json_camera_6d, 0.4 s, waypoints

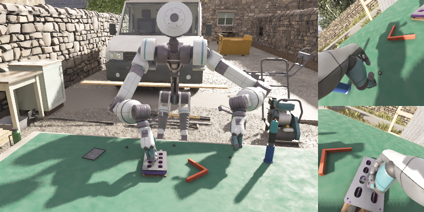R -20 268 1220, 28 90 34, -7 37 -93, 0, tips 24 46 134, 27 68 135, 9 56 79. L 402 226 1288, -1 96 27, 13 -27 96, 16, tips 24 -33 133, 26 -84 135, 8 -54 92. Base. Camera 689, 0 -95 -33
{"right": {"position": [-0.020, 0.268, 1.220], "rotation": [0.959, -0.233, -0.163, -0.068, 0.369, -0.927], "gripper": 0.000, "thumb": [0.024, 0.046, 0.134], "index": [0.027, 0.068, 0.135], "middle": [0.009, 0.056, 0.079]}, "left": {"position": [0.402, 0.226, 1.288], "rotation": [-0.992, -0.046, 0.119, 0.127, -0.268, 0.955], "gripper": 0.016, "thumb": [0.024, -0.033, 0.133], "index": [0.026, -0.084, 0.135], "middle": [0.008, -0.054, 0.092]}, "base": [0.000, 0.000, 0.000]}

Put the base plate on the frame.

{"right": {"position": [-0.020, 0.271, 1.221], "rotation": [0.959, -0.232, -0.165, -0.070, 0.368, -0.927], "gripper": 0.000, "thumb": [0.026, 0.055, 0.129], "index": [0.029, 0.060, 0.130], "middle": [0.009, 0.056, 0.079]}, "left": {"position": [0.402, 0.226, 1.288], "rotation": [-0.992, -0.046, 0.119, 0.127, -0.268, 0.955], "gripper": 0.016, "thumb": [0.024, -0.033, 0.133], "index": [0.026, -0.084, 0.135], "middle": [0.008, -0.054, 0.093]}, "base": [0.000, 0.000, 0.000]}
